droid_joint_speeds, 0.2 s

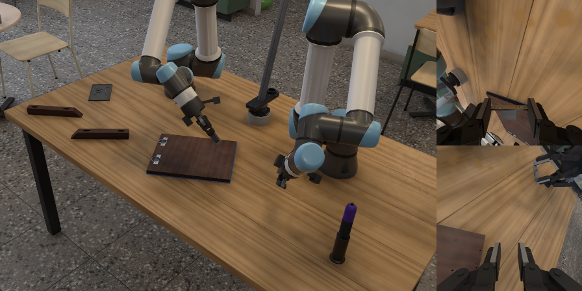R joints 27 17 115 153 46 76, 436 108 944, -8 74 -67, 67 54 52, 22. L joints -27 2 118 79 76 -103, 393 372 910, -46 -50 -73, 79 15 -60, 45. Camera 1465 943 1866, -64 -50 -59, -64 77 4

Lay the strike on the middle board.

[0.00, 0.00, 0.00, 0.00, 0.00, 0.00, 0.74, 0.57, 0.26, -0.21, -0.04, -0.23, -0.60, 0.58]
